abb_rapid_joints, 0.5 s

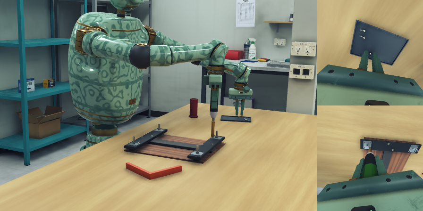R joints 92 22 -79 69 119 -117 65, 603 -147 164, 0 -1 -100, 34 -94 0, 30. L joints 72 48 -72 74 103 -97 165, 563 363 29, 0 -1 -100, -93 -37 0, 13. Torso joints 274. Base. Camera 1163 -1779 502, -43 88 -20, 90 44 2
T_ROB_R: MoveAbsJ [92.0,21.8,-78.8,68.6,118.9,-116.6,64.5], vmax, fine, tool0;
T_ROB_R: g_MoveTo 29.7;
T_ROB_L: MoveAbsJ [71.8,47.9,-72.1,73.9,102.7,-97.3,165.3], vmax, fine, tool0;
T_ROB_L: g_MoveTo 12.9;
Set_torso [273.6];
Set_base [0.0,0.0,0.0];

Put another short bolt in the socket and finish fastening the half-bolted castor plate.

T_ROB_R: MoveAbsJ [92.1,21.8,-78.8,68.6,119.0,-116.7,64.6], vmax, fine, tool0;
T_ROB_R: g_MoveTo 0.5;
T_ROB_L: MoveAbsJ [70.9,47.3,-72.1,72.8,101.7,-95.9,164.2], vmax, fine, tool0;
